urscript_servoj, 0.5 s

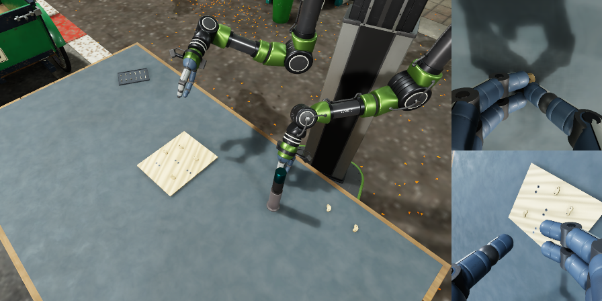R joints 68 -4 115 72 -81 100, 402 -541 257, 62 -9 -78, -77 -27 -58, 26, tips 0 -22 146, 12 21 147, -12 21 147. L joints -56 7 78 -33 -59 -124, 384 -139 20, 0 0 -100, 98 -18 0, 0, tips 0 6 145, 12 -7 146, -12 -6 147. Torso joints 699. Base. Camera 1097 -28 992, -56 -28 -78, -44 90 0
servoj([1.1889, -0.0760, 2.0144, 1.2565, -1.4079, 1.7437]) # right
rq_move(203) # right
set_thumb([0.000, -0.022, 0.146]) # right
set_index([0.012, 0.021, 0.147]) # right
set_middle([-0.012, 0.021, 0.147]) # right
servoj([-0.9806, 0.1136, 1.3647, -0.5710, -1.0237, -2.1566]) # left
rq_move(255) # left
set_thumb([0.000, 0.006, 0.145]) # left
set_index([0.012, -0.007, 0.146]) # left
set_middle([-0.012, -0.006, 0.147]) # left
set_torso([0.699])
set_base([0.000, 0.000, 0.0000])

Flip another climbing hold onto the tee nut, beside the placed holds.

set_index([0.012, 0.020, 0.147]) # right
set_middle([-0.012, 0.020, 0.147]) # right
servoj([-0.9332, 0.1048, 1.4766, -0.4652, -1.1079, -2.2262]) # left
set_thumb([0.000, -0.002, 0.142]) # left
set_index([0.012, -0.001, 0.143]) # left
set_middle([-0.012, 0.001, 0.144]) # left
set_base([0.000, 0.000, 0.0001])
